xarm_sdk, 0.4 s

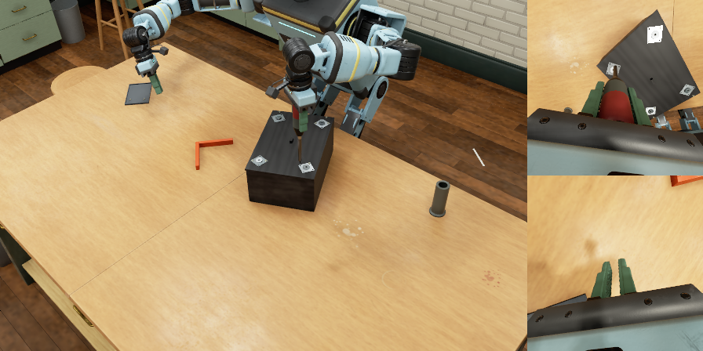R 542 -364 107, 0 38 -93, 68 68 28, 13. L 555 359 309, 0 0 -100, -43 -90 0, 36. Base. Camera 1449 1183 1210, -50 -55 -67, -70 71 -6
right.set_servo_cartesian([541.7, -363.6, 106.9, 163.3, -14.7, 139.5])
right.set_gripper_position(97)
left.set_servo_cartesian([554.5, 359.5, 309.2, -179.9, 0.2, -25.5])
left.set_gripper_position(278)
base.move(0.0, 0.0, 0.0)

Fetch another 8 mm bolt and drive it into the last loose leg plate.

right.set_servo_cartesian([545.2, -458.0, 82.4, 173.1, -3.8, 149.9])
right.set_gripper_position(174)
left.set_servo_cartesian([557.5, 375.8, 290.9, -179.9, 0.3, -29.8])
left.set_gripper_position(7)
